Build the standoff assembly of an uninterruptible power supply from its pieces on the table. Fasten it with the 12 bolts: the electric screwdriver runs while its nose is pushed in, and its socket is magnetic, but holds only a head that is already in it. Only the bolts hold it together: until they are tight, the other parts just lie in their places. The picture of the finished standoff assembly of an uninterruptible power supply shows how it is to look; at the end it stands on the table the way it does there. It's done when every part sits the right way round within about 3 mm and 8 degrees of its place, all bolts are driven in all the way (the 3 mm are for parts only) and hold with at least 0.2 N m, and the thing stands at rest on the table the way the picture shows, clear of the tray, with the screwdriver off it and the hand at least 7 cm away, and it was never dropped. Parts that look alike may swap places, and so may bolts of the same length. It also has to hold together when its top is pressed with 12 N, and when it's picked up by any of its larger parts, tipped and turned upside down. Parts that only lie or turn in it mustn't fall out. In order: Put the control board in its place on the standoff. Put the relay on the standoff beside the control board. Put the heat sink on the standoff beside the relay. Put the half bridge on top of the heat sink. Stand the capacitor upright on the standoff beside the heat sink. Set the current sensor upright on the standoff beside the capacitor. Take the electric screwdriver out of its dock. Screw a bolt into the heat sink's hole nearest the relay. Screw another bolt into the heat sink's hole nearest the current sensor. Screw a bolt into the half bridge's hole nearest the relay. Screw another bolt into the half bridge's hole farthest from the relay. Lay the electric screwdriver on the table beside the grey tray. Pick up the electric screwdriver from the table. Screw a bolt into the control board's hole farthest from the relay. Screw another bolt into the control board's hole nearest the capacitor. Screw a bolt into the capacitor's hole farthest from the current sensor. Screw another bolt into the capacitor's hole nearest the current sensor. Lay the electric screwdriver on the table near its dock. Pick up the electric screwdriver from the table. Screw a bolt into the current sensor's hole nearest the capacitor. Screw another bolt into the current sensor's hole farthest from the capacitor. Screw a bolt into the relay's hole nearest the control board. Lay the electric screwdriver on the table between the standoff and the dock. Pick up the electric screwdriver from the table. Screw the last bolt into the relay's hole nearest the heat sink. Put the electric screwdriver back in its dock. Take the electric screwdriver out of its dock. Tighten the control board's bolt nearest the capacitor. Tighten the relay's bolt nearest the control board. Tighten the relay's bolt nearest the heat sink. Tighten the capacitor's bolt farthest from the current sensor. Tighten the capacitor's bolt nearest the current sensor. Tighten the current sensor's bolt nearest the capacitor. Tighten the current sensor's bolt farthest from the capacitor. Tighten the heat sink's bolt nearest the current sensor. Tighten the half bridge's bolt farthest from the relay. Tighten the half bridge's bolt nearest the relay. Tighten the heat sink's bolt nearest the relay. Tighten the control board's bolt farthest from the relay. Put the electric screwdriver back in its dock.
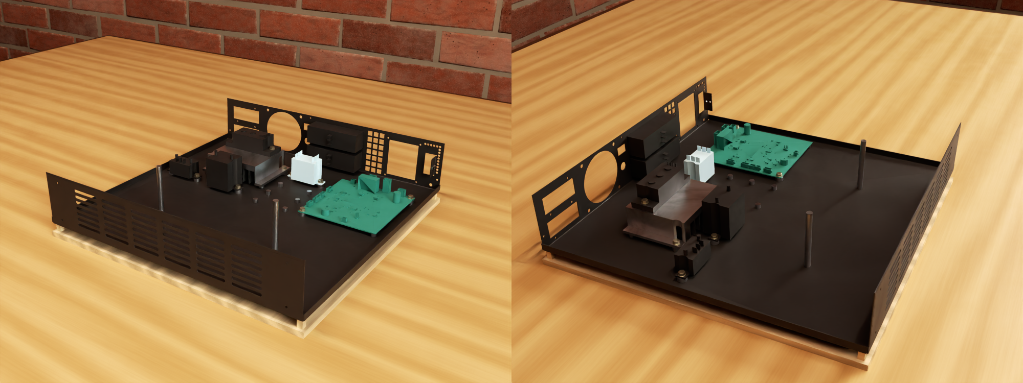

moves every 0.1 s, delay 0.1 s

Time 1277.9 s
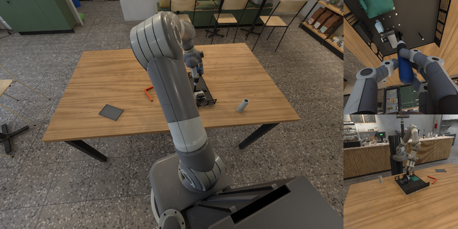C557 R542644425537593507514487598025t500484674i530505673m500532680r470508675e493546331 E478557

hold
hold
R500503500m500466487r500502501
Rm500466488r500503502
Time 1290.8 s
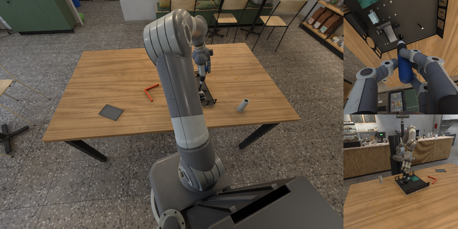C557 R553643427532595504521489597025t500483675i530505673m500532680r470507674e499548336 E478557

hold
hold
Rt500518492m500468489r500498499
hold
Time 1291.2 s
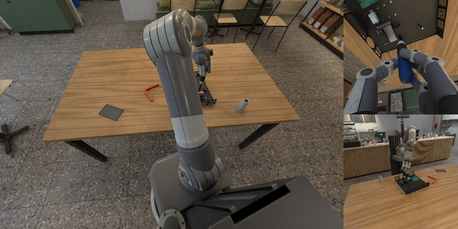C557 R553643427532595504521489597025t500484675i530505673m500532680r470509675e499548336 E478557

hold
hold
Rt500519491m500466487r500502501
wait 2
Rt500518492m500468489r500498499
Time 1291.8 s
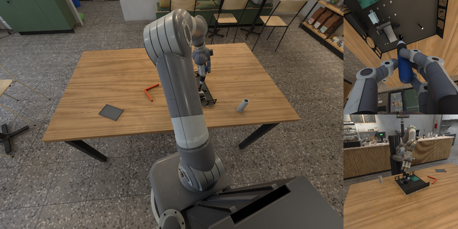C557 R553643427532595504521489597025t500484675i530505673m500532680r470508675e499548336 E478557

hold
hold
hold
Rt500519491m500466487r500502501
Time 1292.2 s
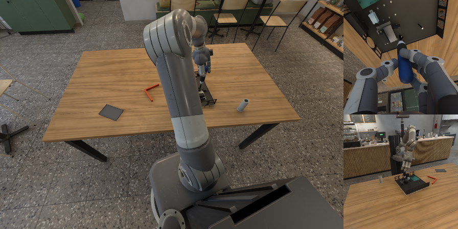C557 R553643427532595504521489597025t500484675i530505673m500532680r470507674e499548336 E478557

R500501500
hold
R500502499t500518492m500468489r500498499
hold
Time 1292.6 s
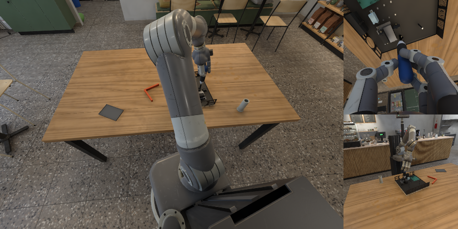C557 R553643427532595504521489597025t500484674i530505673m500532680r470508675e499548337 E478557

R500502500
R500502500
R500501500t500519491m500466487r500502501
R500502500m500466488
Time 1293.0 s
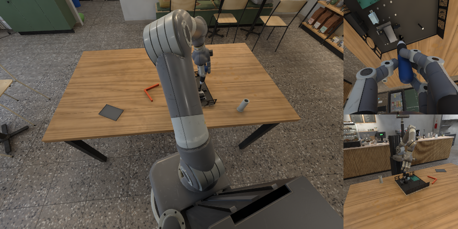C557 R553644427532595504521489597025t500484675i530505673m500532680r470507674e499548337 E478557

Re496504502
R500502500t500518492m500468489r500498499
hold
hold
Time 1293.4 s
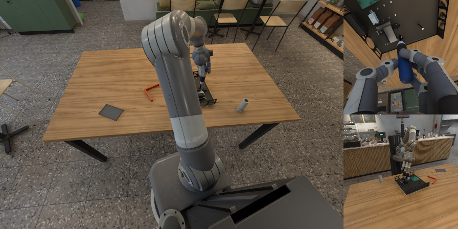C557 R553644427532595504521489597025t500484674i530505673m500532680r470508674e498548337 E478557

hold
Rm500466488r500502502
R500502500
Rm500468489r500499499
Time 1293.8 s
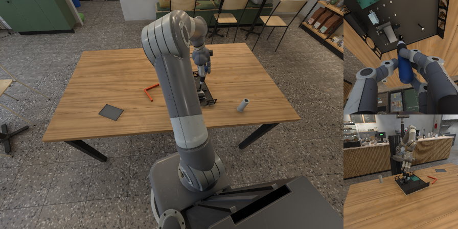C557 R553644427532595504521489597025t500484674i530505673m500532680r470508675e498548337 E478557

R500503500
hold
Rm500466488r500502502
Rr500503502
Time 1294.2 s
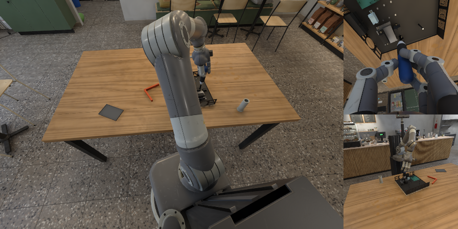C557 R553644427532595504521489597025t500484674i530505673m500532680r470507674e498548337 E478557

R500503500
Rm500468489r500497498
hold
hold
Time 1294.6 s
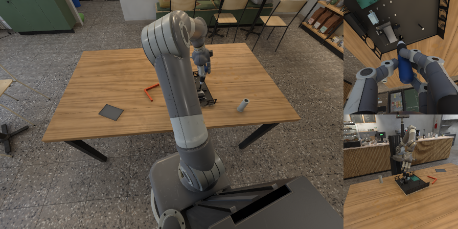C557 R553645427532595504521489597025t500484674i530505673m500532680r470507674e498548337 E478557

Rm500466488r500502501
hold
Rr500503502
Rm500468489r500498499
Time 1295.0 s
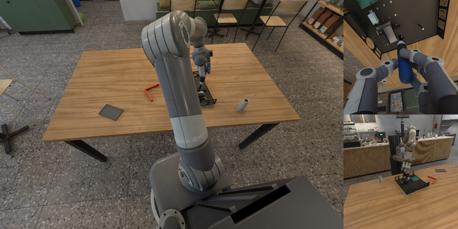C557 R553645427532595504521489597025t500484674i530505673m500532680r470508675e498548337 E478557

R500503500
hold
hold
Rm500466488r500502502
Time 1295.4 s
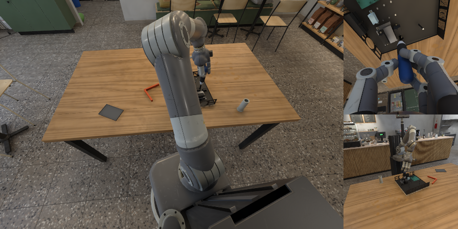C557 R553645427532595504521489597025t500484674i530505673m500532680r470507674e498548337 E478557

hold
Rm500468489r500499499
hold
hold
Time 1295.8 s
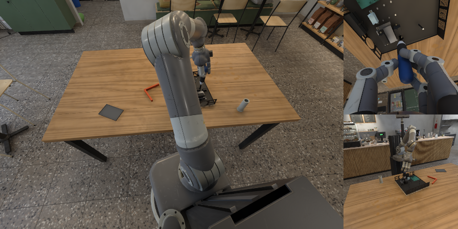C557 R553645427532595504521489597025t500484675i530505673m500532680r470507675e498548337 E478557

hold
Rm500466488r500503502
R500503500
hold
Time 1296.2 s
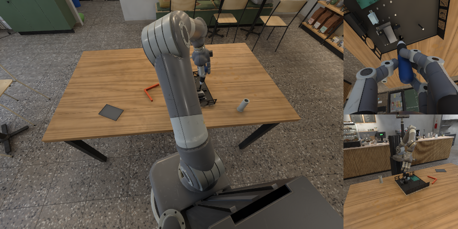C557 R553645427532595504521489597025t500484674i530505673m500532680r470507674e498548337 E478557

Rm500468489r500498498
Rr500497498
hold
Rm500466488r500502502
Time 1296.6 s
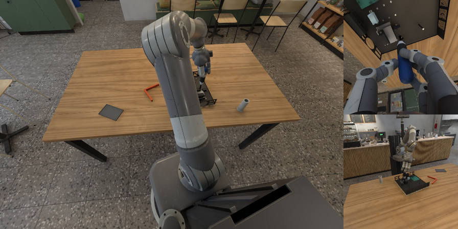C557 R553645427532595504521489597025t500484674i530505673m500532680r470507674e498548337 E478557

hold
hold
Rm500468489r500497498
hold
hold
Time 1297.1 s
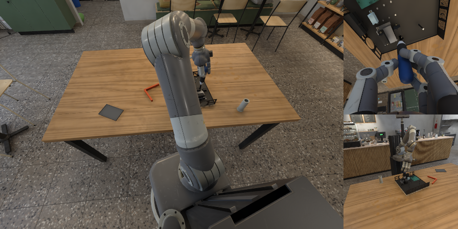C557 R553645427532595504521489597025t500484674i530505673m500532680r470507675e498548337 E478557

Rm500466488r500502501
Rr500503502
hold
Rm500468489r500498499
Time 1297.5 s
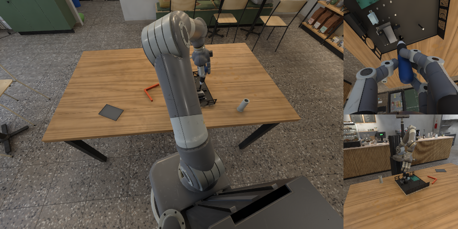C557 R553645427532595504521489597025t500484674i530505673m500532680r470509675e498548337 E478557

hold
hold
hold
Rm500466488r500502501
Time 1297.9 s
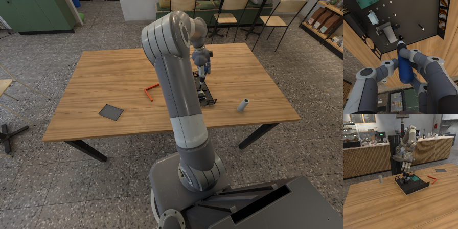C557 R553645427532595504521489597025t500484674i530505673m500532680r470507674e498548337 E478557

hold
Rr500503501
Rm500468489r500498499
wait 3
Rm500466488r500502501
hold
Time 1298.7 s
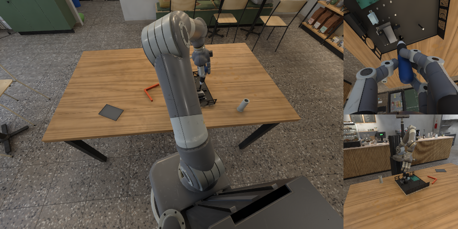C557 R553645427532595504521489597025t500484674i530505673m500532680r470507674e498548337 E478557

Rr500503501
Rm500468489r500498499
hold
hold
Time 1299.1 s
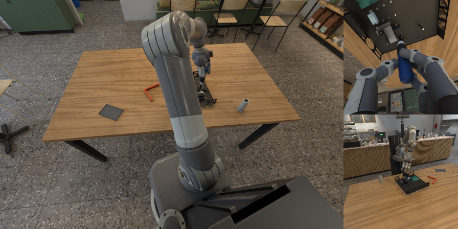C557 R553645427532595504521489597025t500484674i530505673m500532680r470508674e498548337 E478557

hold
Rm500466488r500502501
hold
hold
Rm500468489r500498499
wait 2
Rm500466488r500502501
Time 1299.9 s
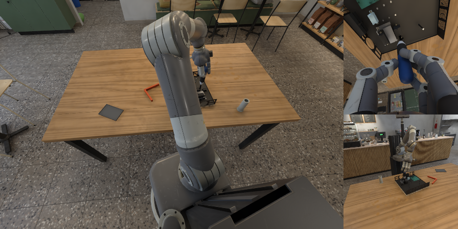C557 R553645427532595504521489597025t500484674i530505673m500532680r470507674e498548337 E478557

hold
hold
Rm500468489r500498499
hold
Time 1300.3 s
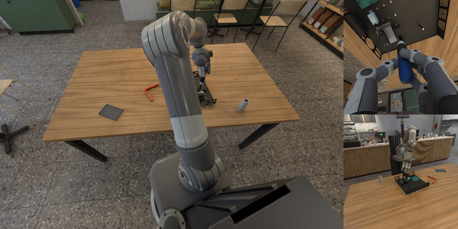C557 R553645427532595504521489597025t500484674i530505673m500532680r470508675e498548337 E478557

hold
hold
Rm500466488r500502501
hold
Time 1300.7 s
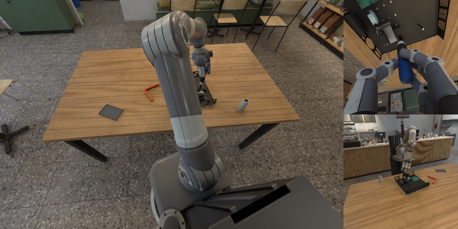C557 R553645427532595504521489597025t500484674i530505673m500532680r470507674e498548337 E478557

hold
Rm500468489r500498499
hold
hold
hold
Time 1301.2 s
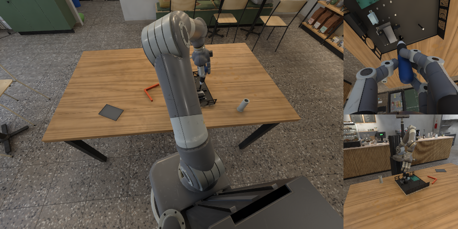C557 R553645427532595504521489597025t500484674i530505673m500532680r470507674e498548337 E478557

Rm500466488r500502501
hold
hold
R500501500m500468489r500498499
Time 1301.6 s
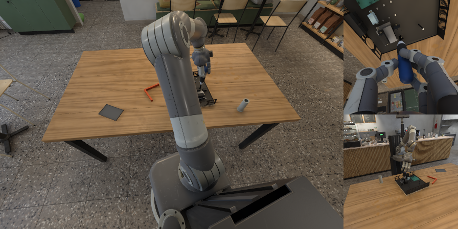C557 R553645427532595504521489597025t500484674i530505673m500532680r470508675e498548337 E478557

R500500500
R500499500
R500497500
R501492500m500466488r500502501
